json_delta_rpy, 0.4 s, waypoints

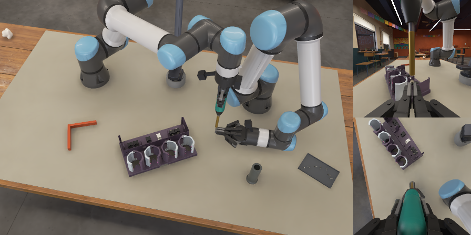R 360 241 1106, -1 -1 -100, -100 8 1, 36. L 358 263 893, 0 -100 0, -100 0 0, 2. Camera 1122 219 2011, -58 -11 -81, -19 98 0

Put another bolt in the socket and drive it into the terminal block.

{"right": {"position": {"x": 0.0, "y": 0.0, "z": -8.0}, "rotation": {"roll": 0.3, "pitch": -0.2, "yaw": -0.2}, "grip": 0.31}, "left": {"position": {"x": 0.5, "y": 0.4, "z": 0.0}, "rotation": {"roll": 0.3, "pitch": -0.1, "yaw": 0.1}, "grip": 0.00}}
